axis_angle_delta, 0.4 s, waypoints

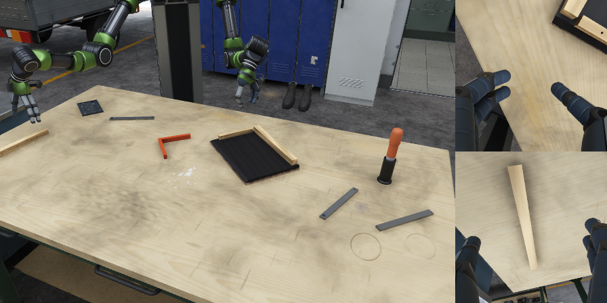R 522 -722 116, 18 -9 -98, 76 65 8, 126, tips 0 -75 146, 12 74 147, -12 74 147. L 628 161 102, 2 3 -100, 49 -87 -2, 50, tips 0 34 145, 12 -33 146, -12 -33 147. Base. Camera 2001 -327 764, -81 24 -53, 28 96 0

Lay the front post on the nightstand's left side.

right position: -1.3 -1.5 -0.5; rotation: -0.58 0.75 0.31 4.5; index: 0.0 0.0 0.0; middle: 0.0 0.0 0.0
left position: 0.0 0.0 0.0; rotation: -0.81 0.59 0.03 0.1; gripper: 5.1; thumb: 0.0 0.0 0.0; index: 0.0 0.0 0.0; middle: 0.0 0.0 0.0
base: 0.0 0.0 0.0
